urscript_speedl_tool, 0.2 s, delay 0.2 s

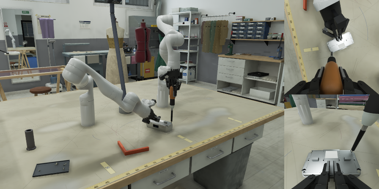R 88 527 1325, 50 57 65, 80 0 -61, 8. L 187 352 1335, 0 100 0, -47 0 88, 36. Camera 599, 0 27 96, 100 0 0

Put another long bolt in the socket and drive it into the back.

speedl(in_tool([-0.013, 0.000, 0.009, 0.00, 0.00, 0.00]), a=5) # right
rq_move(228) # right
speedl(in_tool([0.000, 0.000, 0.014, 0.00, 0.00, 0.00]), a=5) # left
rq_move(196) # left
